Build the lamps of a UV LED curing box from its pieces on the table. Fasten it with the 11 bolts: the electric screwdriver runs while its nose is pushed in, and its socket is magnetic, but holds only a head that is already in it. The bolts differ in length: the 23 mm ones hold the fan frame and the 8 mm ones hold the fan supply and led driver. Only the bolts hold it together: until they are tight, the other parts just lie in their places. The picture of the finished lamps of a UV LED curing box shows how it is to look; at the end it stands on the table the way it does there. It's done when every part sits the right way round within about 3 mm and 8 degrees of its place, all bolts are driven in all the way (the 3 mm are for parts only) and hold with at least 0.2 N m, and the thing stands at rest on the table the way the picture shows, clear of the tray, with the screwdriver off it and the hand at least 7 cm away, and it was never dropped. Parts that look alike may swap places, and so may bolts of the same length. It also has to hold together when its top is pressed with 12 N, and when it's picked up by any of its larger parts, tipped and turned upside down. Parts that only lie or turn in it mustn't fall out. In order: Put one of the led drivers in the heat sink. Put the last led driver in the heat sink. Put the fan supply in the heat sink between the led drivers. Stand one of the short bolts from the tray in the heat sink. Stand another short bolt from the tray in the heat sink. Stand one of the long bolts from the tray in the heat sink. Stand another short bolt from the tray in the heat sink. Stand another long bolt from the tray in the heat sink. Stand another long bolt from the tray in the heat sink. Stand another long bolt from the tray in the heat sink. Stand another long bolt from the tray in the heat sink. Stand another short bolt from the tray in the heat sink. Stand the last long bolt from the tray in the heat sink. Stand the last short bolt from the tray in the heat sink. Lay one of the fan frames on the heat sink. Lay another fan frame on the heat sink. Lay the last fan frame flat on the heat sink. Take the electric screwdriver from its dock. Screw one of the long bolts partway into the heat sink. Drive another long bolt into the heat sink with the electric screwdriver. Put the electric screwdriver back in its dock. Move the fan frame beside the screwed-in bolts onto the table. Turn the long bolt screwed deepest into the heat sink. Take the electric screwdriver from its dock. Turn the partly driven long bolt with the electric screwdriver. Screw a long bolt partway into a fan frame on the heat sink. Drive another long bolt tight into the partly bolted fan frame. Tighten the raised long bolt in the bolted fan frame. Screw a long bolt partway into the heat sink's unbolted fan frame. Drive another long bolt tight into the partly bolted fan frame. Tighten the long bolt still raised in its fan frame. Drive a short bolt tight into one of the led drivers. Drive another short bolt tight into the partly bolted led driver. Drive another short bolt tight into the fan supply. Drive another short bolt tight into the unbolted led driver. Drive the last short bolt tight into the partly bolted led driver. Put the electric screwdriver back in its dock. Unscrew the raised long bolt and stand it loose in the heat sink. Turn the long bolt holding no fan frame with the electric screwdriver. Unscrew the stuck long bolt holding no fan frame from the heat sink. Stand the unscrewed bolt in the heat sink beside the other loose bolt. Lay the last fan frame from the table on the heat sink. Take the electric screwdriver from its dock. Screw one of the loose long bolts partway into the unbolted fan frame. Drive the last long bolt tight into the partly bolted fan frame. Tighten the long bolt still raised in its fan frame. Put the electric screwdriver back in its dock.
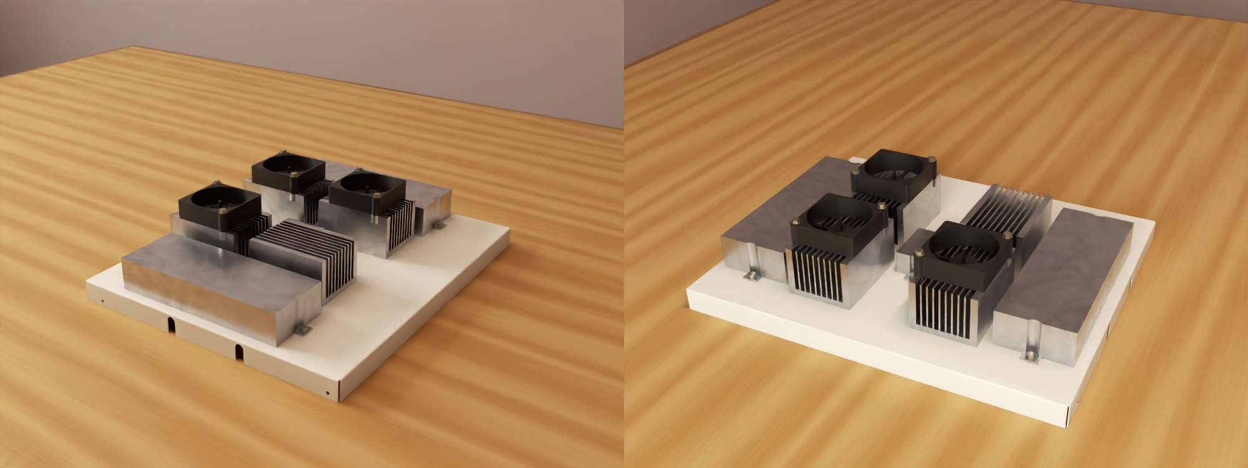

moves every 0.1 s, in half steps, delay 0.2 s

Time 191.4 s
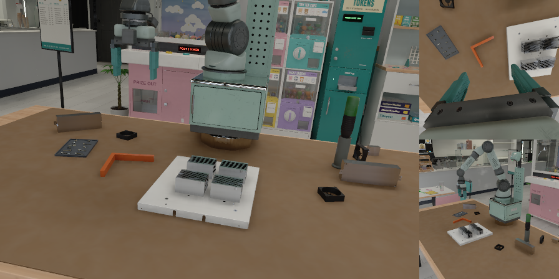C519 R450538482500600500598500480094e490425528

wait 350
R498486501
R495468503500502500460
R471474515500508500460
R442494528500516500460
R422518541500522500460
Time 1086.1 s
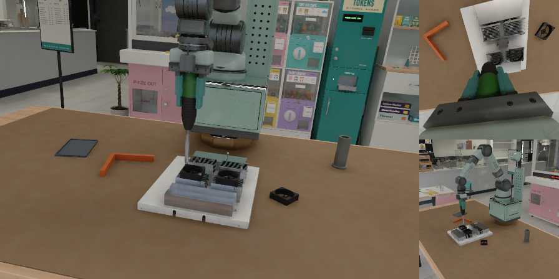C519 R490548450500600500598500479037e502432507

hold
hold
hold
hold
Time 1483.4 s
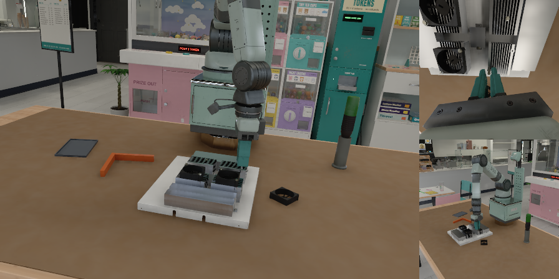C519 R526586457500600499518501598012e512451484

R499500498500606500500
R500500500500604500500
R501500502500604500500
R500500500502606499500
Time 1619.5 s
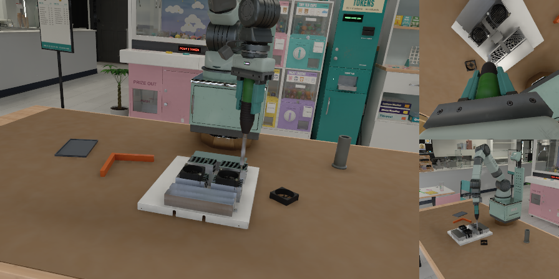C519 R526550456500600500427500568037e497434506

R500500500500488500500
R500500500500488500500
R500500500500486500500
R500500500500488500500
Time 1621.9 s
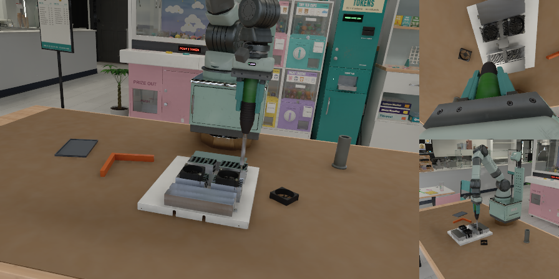C519 R526550456499600500403499524037e492436505

hold
hold
hold
hold
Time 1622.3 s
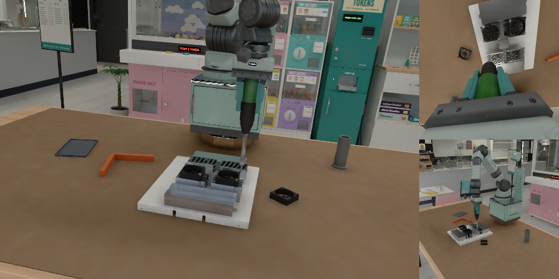C519 R526550456499600500402499521037e491436505

hold
hold
hold
hold
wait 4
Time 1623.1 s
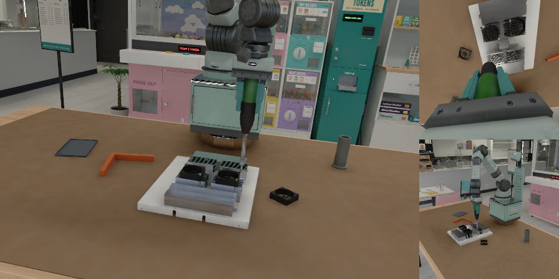C519 R526550456499600500402499521037e491436505

hold
hold
hold
hold
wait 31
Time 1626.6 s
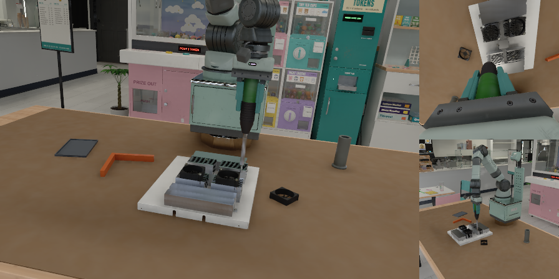C519 R526550456499600500402499521037e491436505

hold
hold
hold
hold
hold
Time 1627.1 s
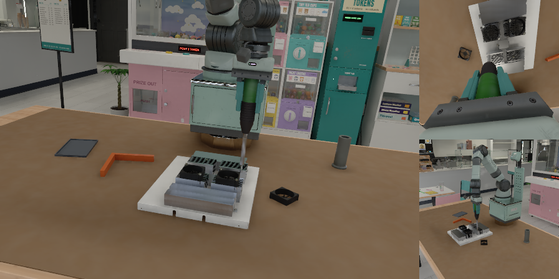C519 R526550456499600500402499521037e491436505

hold
hold
hold
hold
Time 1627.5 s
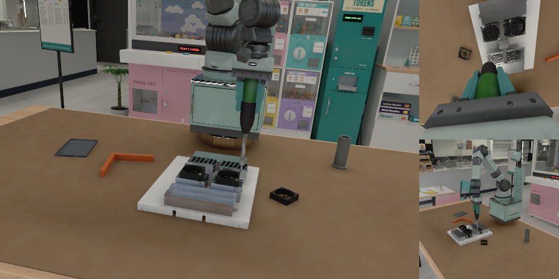C519 R526550456499600500402499521037e491436505

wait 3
R500496500
R500488500
R500482500
R500478500
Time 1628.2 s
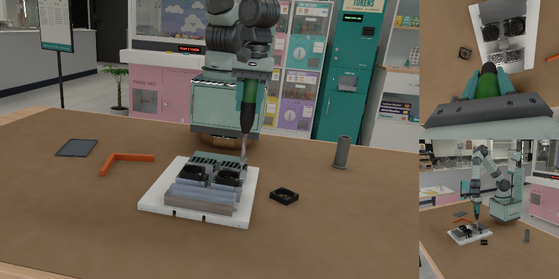C519 R526550456499600500402499521037e491436506

R500478500
R500478500
R499482498
hold
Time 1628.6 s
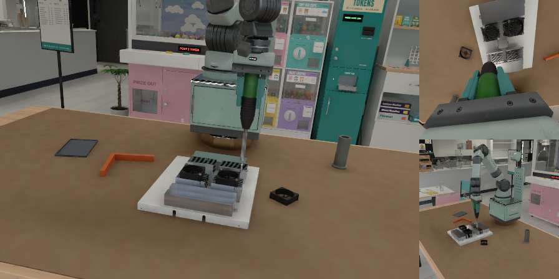C519 R526546456499600500402499521037e491434508

hold
hold
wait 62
R500498500500508500500
R500498500500522500500
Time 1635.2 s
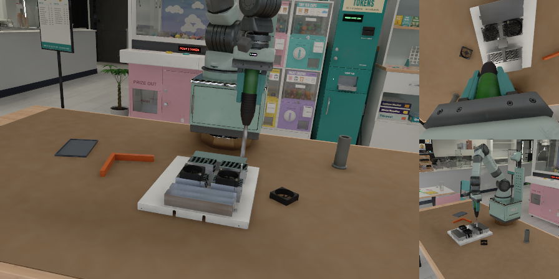C519 R526544456499600500402499521037e491434509

R500496500500542500500
R500496500500560500500
R500498500500578500500
R500498500500598500500
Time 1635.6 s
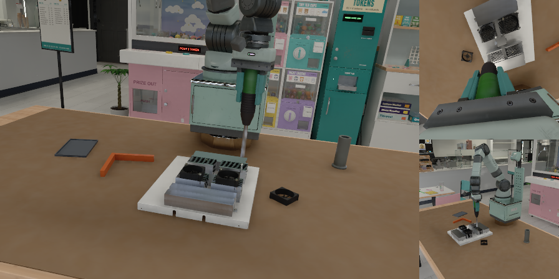C519 R526544456500600500411500547037e494433509

R501498502500608500500
R501496502500612500500
R500496500500614500500
R498496501500616500500
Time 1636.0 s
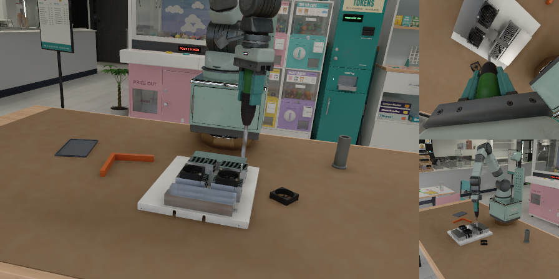C519 R526544456500600500465500594037e501430511

R498498501500614500500
R499498503500612500500
R501498502500614500500
R501498502500614500500
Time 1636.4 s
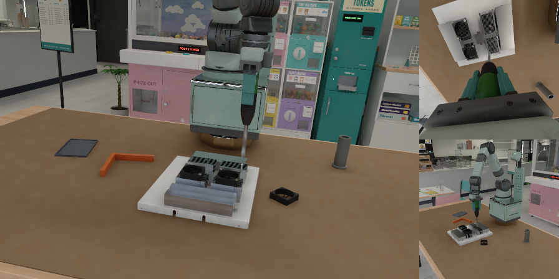C519 R526544457500600500545500589037e507429512

R500498500500612500500
R500498500500614500500
R500496500500612500500
R502496499500614500500
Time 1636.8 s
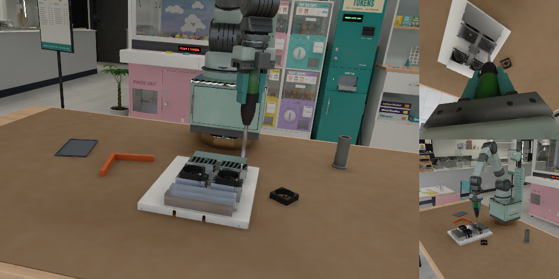C519 R526544457500600500596500529037e513428513

R502498499500614500500
R501498502500614500500
R501498502500614500500
R500498500500612500500
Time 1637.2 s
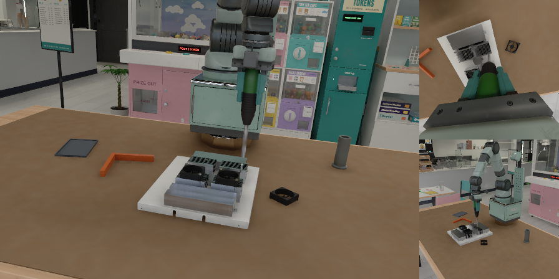C519 R526544457500600500587500450037e518428514

R501498497500614500500
R502498499500614500500
R502498499500614500500
R500498500500614500500
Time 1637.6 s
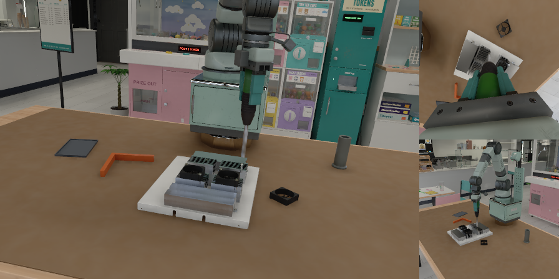C519 R527544457500600500524500403037e523428514

R500496500500604500500
R500496500500590500500
R500498500500572500500
R500498500500554500500
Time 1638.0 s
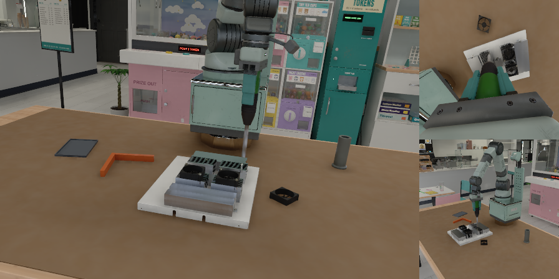C519 R527544457500600500453501412037e527428515

R500498500500534500500
R500498500500516500500
hold
R500498500
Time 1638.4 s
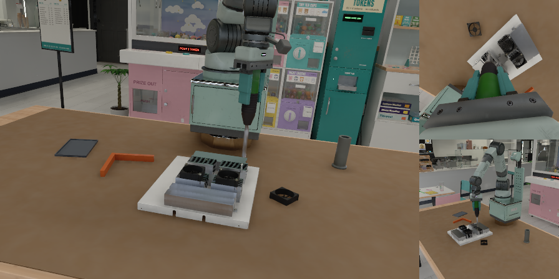C519 R527544457501600500430501428037e529428515

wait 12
R500500500
R499504498
R497508499
R497508499
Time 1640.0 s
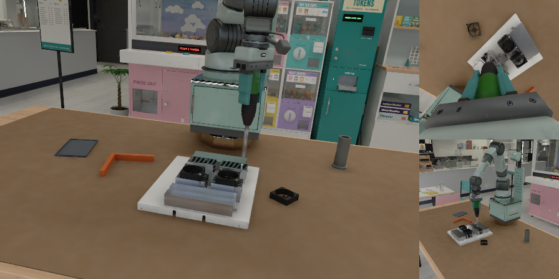C519 R527545456501600500430501428037e529429514

R498508501
R500506500
R498508501
R497508499
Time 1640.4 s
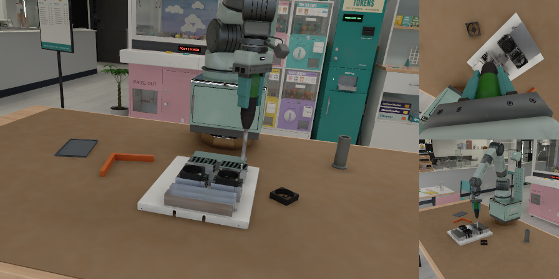C519 R526547456501600500430501428037e529429513

R498508501
R500508500
R500508500
R500508500
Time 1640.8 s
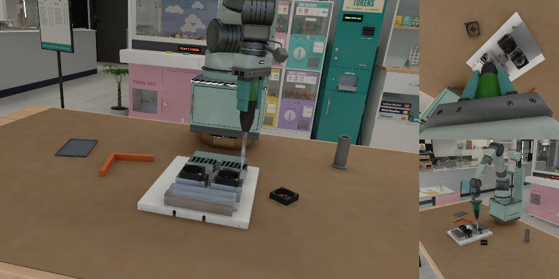C519 R526549457501600500430501428037e529430512

R500498500
hold
hold
hold
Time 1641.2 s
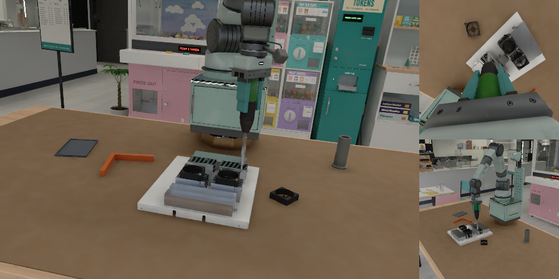C519 R526549456501600500430501428037e529430511

hold
hold
hold
hold
hold
